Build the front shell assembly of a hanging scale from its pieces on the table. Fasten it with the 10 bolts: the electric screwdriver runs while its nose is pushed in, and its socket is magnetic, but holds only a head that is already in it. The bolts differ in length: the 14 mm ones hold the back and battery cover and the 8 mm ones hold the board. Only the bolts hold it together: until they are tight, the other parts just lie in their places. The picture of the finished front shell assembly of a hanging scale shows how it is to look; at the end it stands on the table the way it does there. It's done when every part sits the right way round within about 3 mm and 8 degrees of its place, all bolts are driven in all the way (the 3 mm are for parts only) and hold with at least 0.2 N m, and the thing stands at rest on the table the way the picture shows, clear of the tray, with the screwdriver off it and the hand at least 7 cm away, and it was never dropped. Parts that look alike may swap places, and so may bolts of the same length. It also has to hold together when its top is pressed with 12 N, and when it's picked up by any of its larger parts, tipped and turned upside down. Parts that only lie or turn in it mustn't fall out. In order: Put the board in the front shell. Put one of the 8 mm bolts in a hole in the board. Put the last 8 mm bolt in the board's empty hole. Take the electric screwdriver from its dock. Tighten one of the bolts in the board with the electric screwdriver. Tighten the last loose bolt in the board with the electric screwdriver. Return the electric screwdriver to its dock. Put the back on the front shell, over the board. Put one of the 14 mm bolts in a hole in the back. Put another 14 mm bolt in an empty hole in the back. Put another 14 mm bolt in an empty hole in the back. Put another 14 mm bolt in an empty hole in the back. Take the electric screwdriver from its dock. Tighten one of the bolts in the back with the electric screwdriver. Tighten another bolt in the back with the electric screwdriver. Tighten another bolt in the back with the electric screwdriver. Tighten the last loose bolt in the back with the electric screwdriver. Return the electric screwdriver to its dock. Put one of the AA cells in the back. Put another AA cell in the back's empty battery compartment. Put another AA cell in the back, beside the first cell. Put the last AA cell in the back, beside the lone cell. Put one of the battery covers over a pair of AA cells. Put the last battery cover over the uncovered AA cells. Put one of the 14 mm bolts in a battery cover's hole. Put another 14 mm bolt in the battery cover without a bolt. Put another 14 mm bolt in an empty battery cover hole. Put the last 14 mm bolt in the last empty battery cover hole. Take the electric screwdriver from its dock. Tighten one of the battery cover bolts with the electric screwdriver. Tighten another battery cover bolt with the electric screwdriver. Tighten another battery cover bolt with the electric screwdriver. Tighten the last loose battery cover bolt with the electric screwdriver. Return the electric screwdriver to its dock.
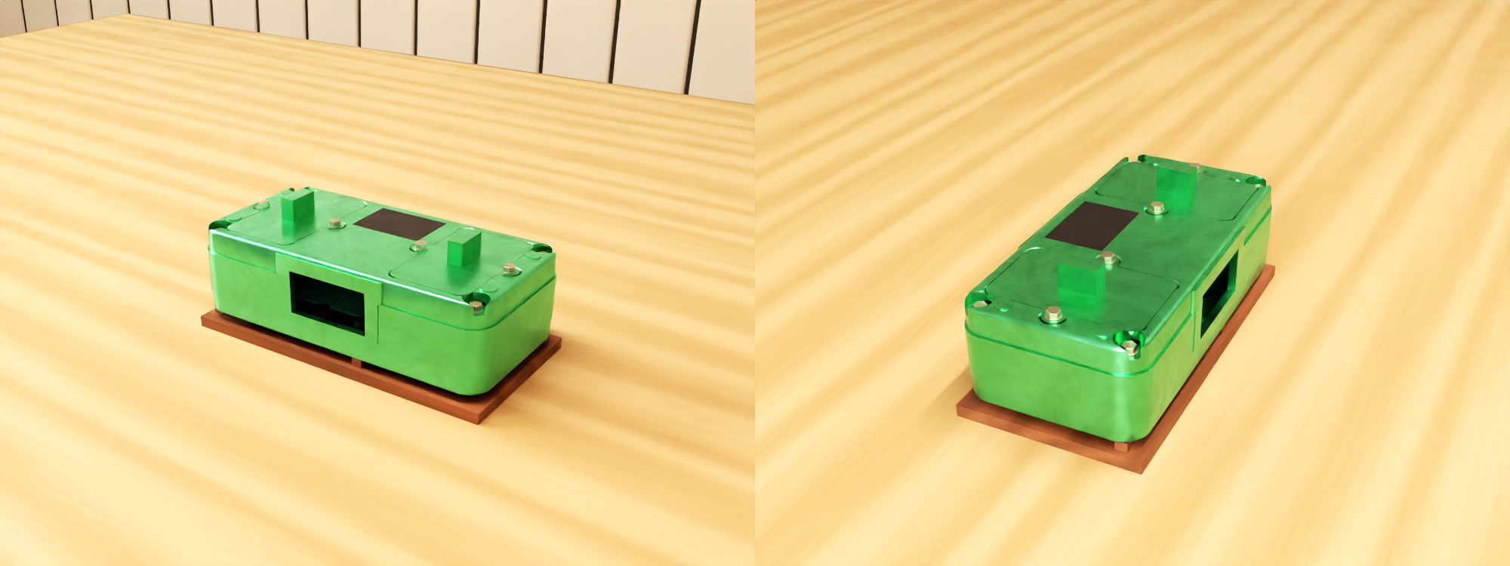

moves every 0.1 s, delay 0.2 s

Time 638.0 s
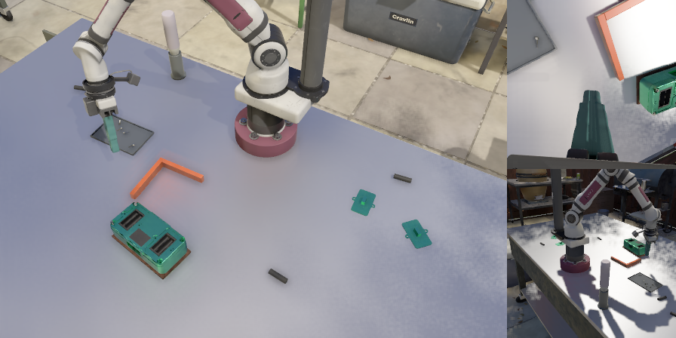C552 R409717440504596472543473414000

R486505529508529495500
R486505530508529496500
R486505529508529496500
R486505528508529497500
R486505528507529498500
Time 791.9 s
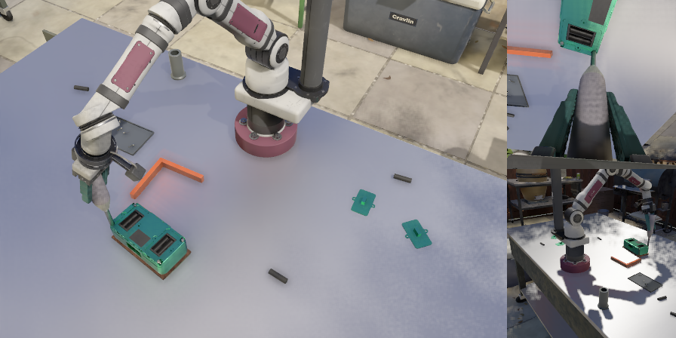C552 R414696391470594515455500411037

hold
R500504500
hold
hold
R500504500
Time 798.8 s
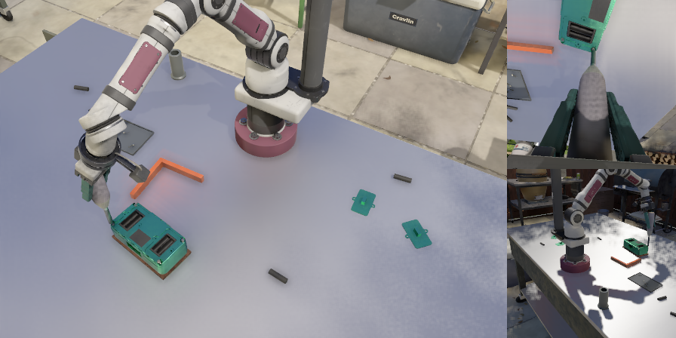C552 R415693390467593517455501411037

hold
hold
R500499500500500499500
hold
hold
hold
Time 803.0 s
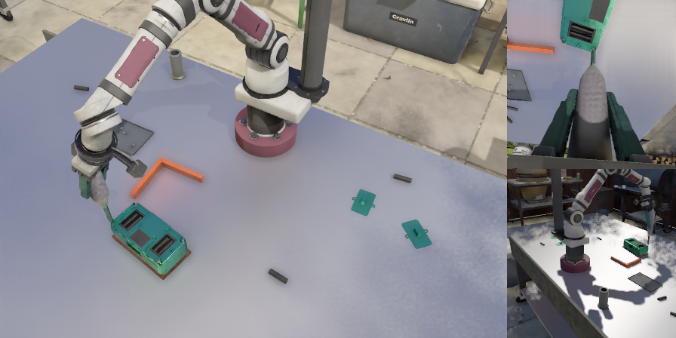C552 R416690390468593517456501410037

R530493473499489498500
R537497467499488499500
R540498466499487499500
R537498469499488498500
R531498474499490498500
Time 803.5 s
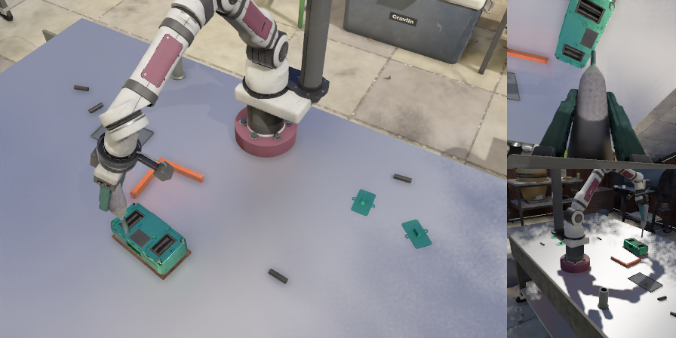C552 R432686375466594510473500404037

R522503481499493499500
R514510488500495499500
R507512494
R503510498
R501506500
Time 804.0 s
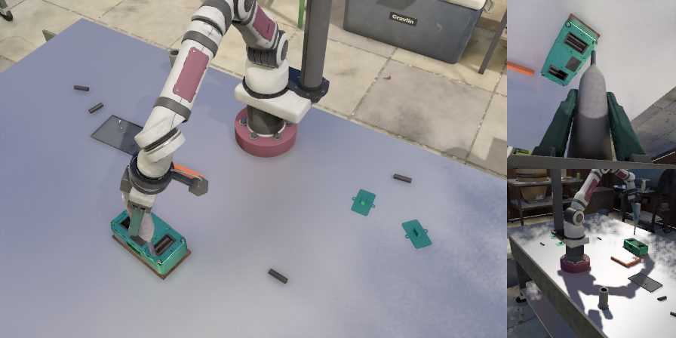C552 R443689366467594505485501401037

hold
hold
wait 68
R501500500
R501502500
R501504500
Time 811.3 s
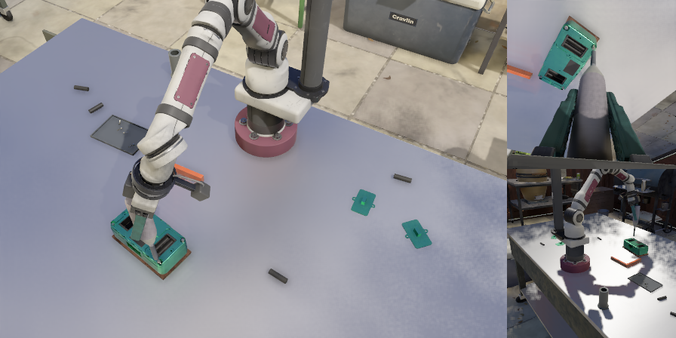C552 R443691366467594505485500401037

R501504500
R501503500
R501502500
R501502500
R501501500
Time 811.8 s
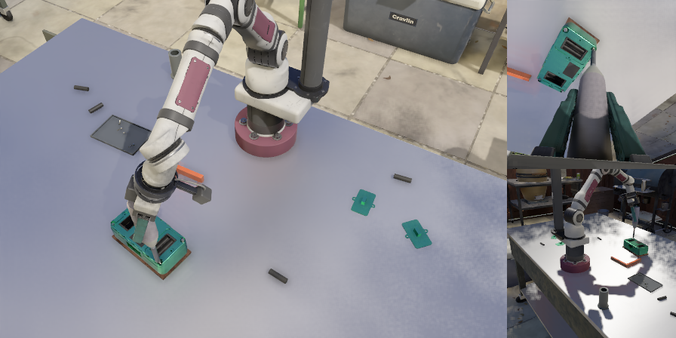C552 R443693366467594505485500401037

R501501500
hold
R501500499
R500501499
R500502500499500501500
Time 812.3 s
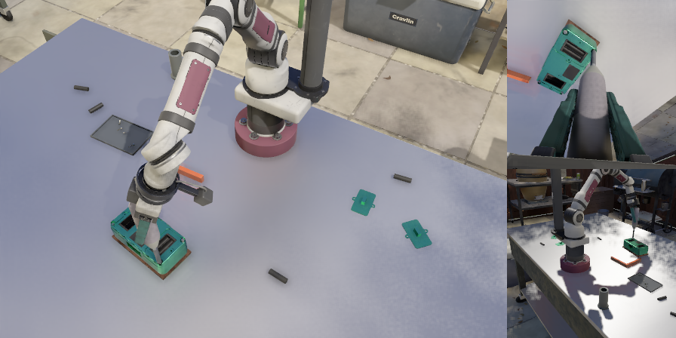C552 R444694366468594505485501401037

R500503500
hold
R500503500
hold
R499503500
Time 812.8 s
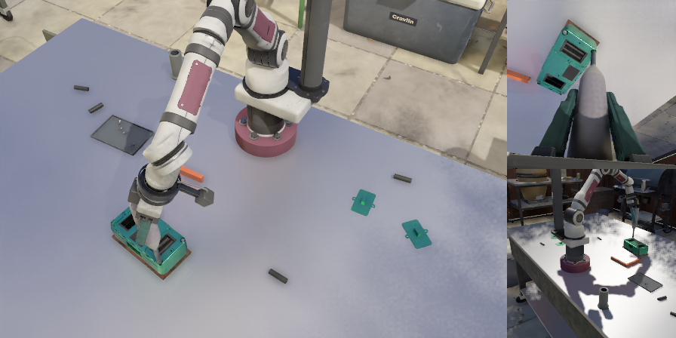C552 R444695366467594505485500401037

hold
R499503500
R500503500
hold
hold
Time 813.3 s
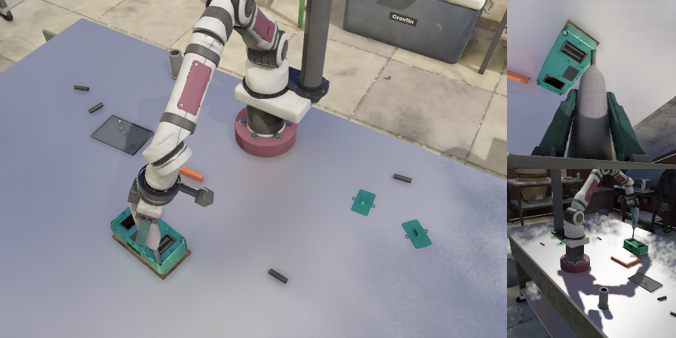C552 R444695366467594505485500401037

R499504500
hold
hold
hold
R500504500
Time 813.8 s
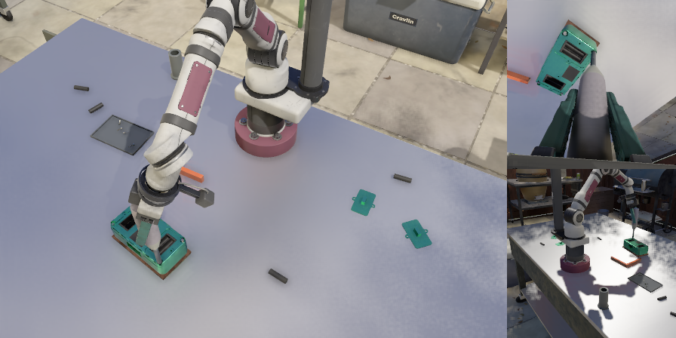C552 R444696366467594505485500401037

hold
R499504500
hold
hold
hold
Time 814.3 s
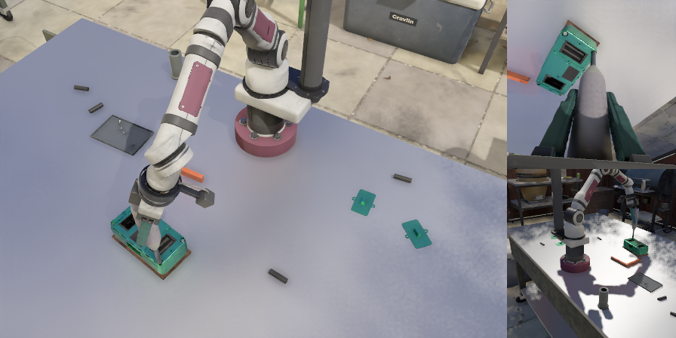C552 R444696366467594505485500401037

hold
hold
hold
hold
R499504500
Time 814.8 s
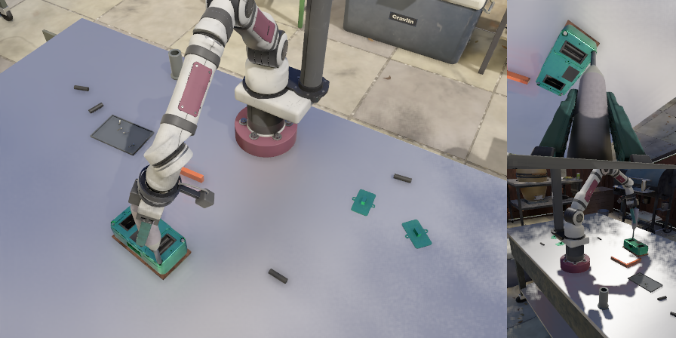C552 R444696366467594505485500401037

hold
hold
hold
hold
hold
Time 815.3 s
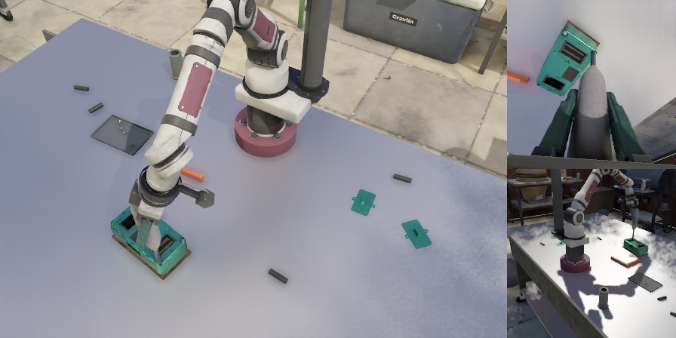C552 R444696366467594505485500401037

R500504499
hold
hold
hold
R499504500
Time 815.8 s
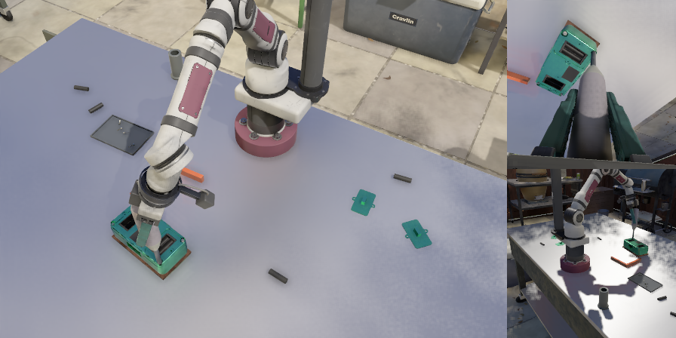C552 R444696366467594506485501401037

hold
hold
hold
hold
hold
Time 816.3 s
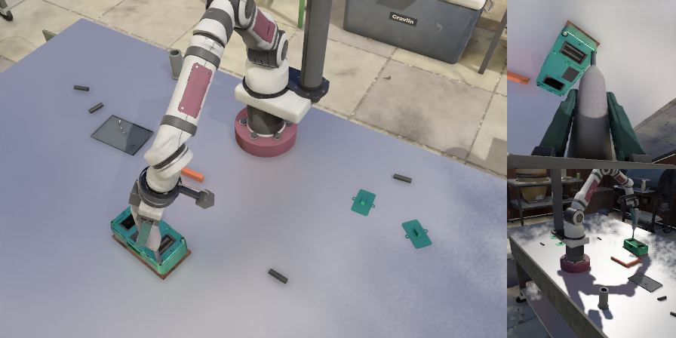C552 R444696366467594505485500401037

R499504500
hold
hold
hold
hold
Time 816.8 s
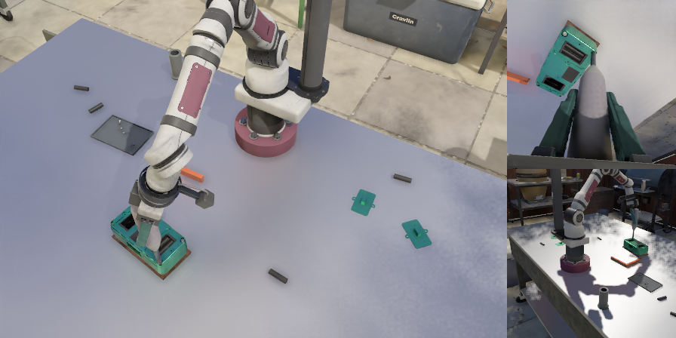C552 R444697366467594505485500401037

hold
R499504499
hold
hold
R500504500
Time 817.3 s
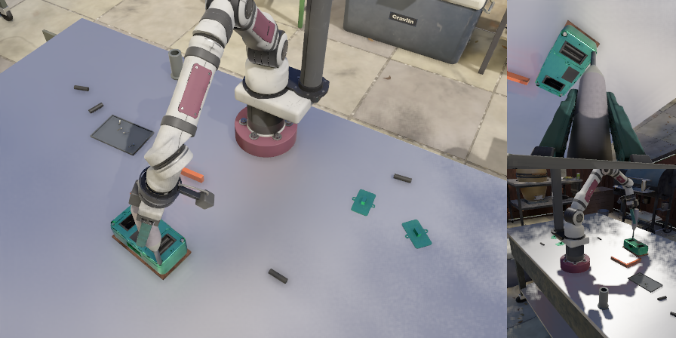C552 R444697366467594505485501401037

hold
hold
R499504500
hold
hold
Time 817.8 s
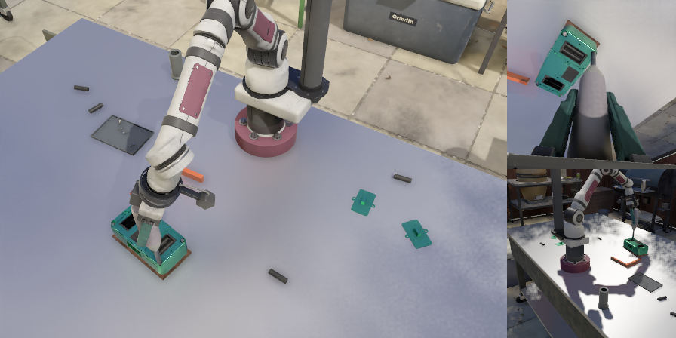C552 R444697366467594505485500401037

R499504500500500500500
hold
hold
R500504500
hold
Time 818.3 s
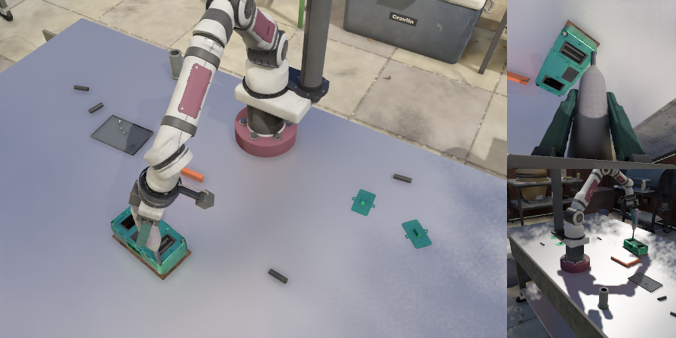C552 R444697366467594505485500401037

hold
hold
hold
hold
hold
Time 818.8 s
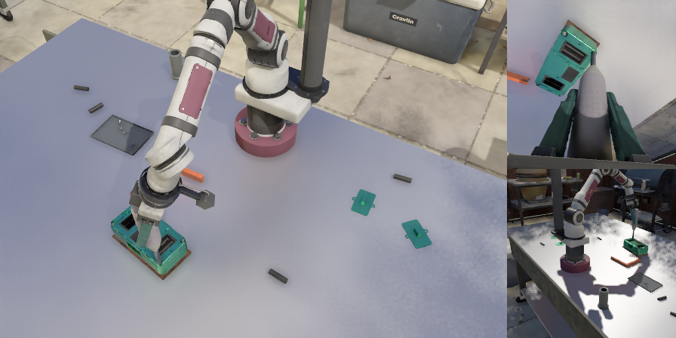C552 R444697366467594505485500401037

hold
R499502500
R499499500
R499498500
R500498500
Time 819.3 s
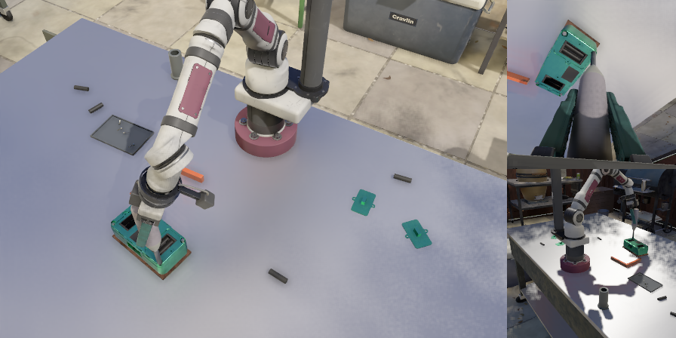C552 R444696366467594505485500401037

R500498501
R501499502499500501500
R502499503498500502500
R504499505497500503500
R505499507496500504500
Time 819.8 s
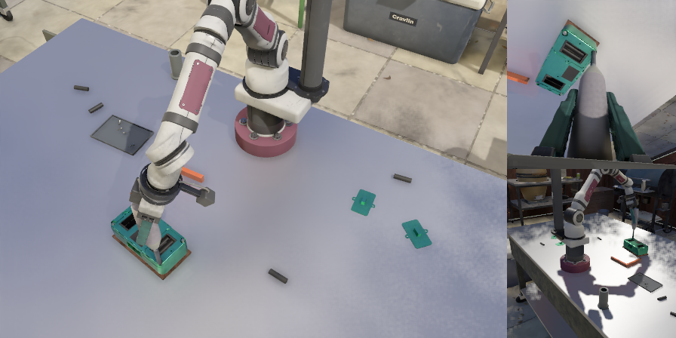C552 R444696367466594503485498401037

R506499508495500505500
R507499509495501505500
R508499509495501505500
R507500509494500504500
R506501508495500504500
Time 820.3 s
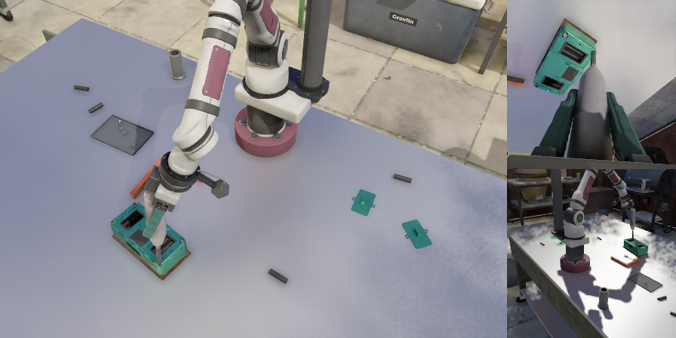C552 R448696371455589491487483402037

R505501507496501503500
R505501506496501502500
R503501504497500502500
hold
R500500500
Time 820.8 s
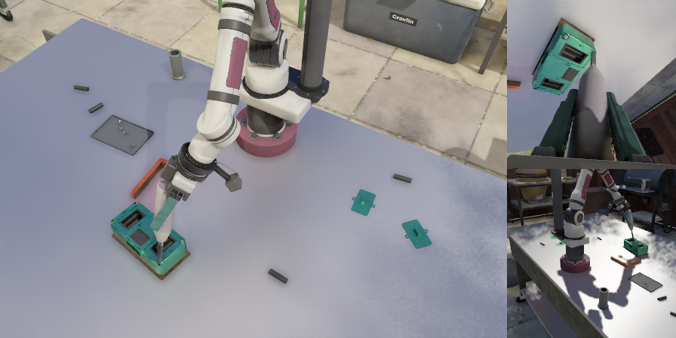C552 R450696374448584482489472405037

R500499499
R498499498501500499500
R497498496502500498500
R496497495503500497500
R495496494504500497500
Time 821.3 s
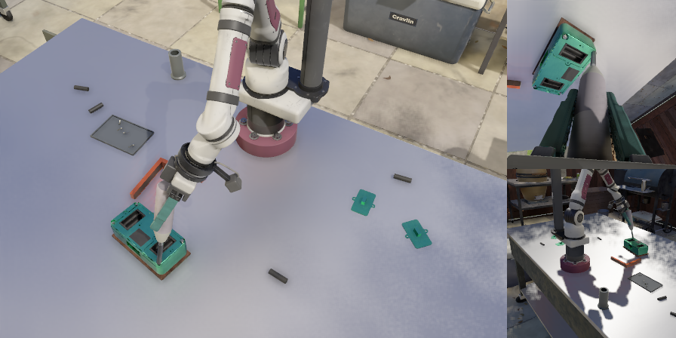C552 R449696373450585484488475404037

R494495493504500497500
R494496493505500496500
R494496493506500496500
R495496493506500496500
R495496494505500496500
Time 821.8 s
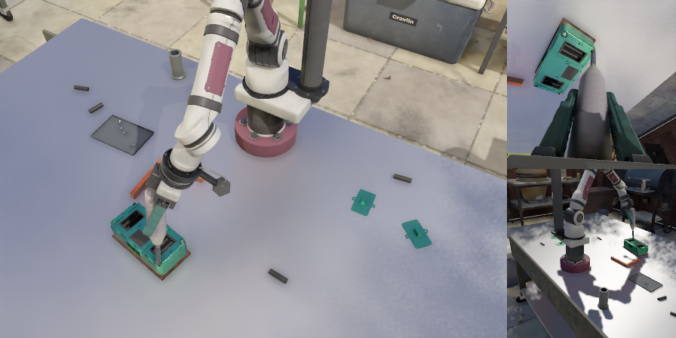C552 R446695369458590494486487402037

R496496495505500496500
R498496496504499497500
R499497498503499498500
R500498499501500498500
hold
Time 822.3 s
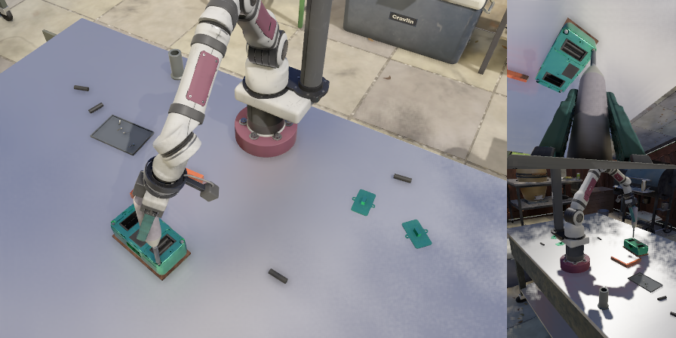C552 R445693367464593502486497401037

R500498500500500500500
hold
hold
hold
hold
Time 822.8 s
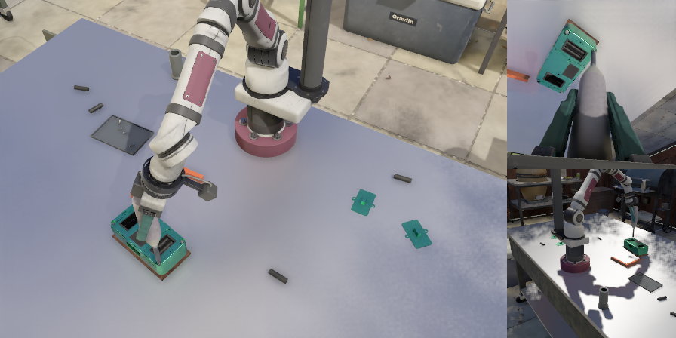C552 R445693367465594502486497401037

R500499500
hold
hold
hold
hold
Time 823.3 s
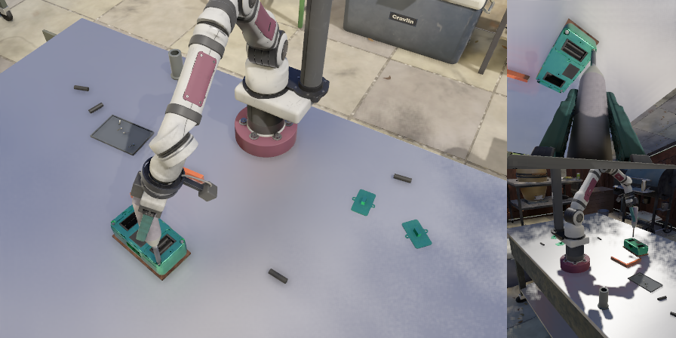C552 R445693367465594502486497401037

hold
R500499500
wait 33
R500497500
R500493500
R502489503
R506487508501500500500
R511488515501499499500
R516492521502498499500
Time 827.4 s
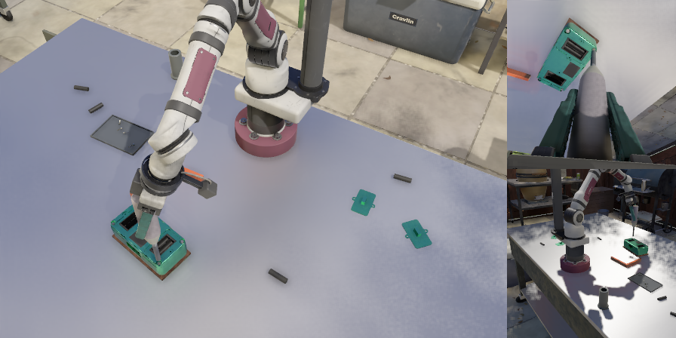C552 R445690368465594502486497401037

R517498523502498499500
R515502519502499499500
R510505513
R505507506501500499500
R502506502
